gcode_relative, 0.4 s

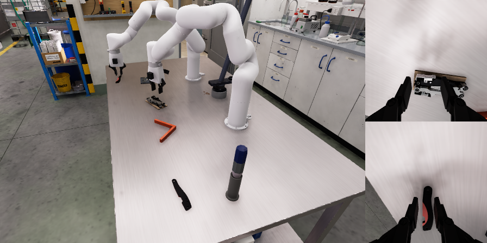R 609 -533 45, 0 0 -100, -97 25 0, 30. L 399 -77 76, -1 -1 -100, -53 85 0, 54. Camera 621 1123 645, -26 -79 -56, -95 31 0

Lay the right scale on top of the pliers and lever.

T1 G91 G1 X-0.6 Y0.3 Z-4.7
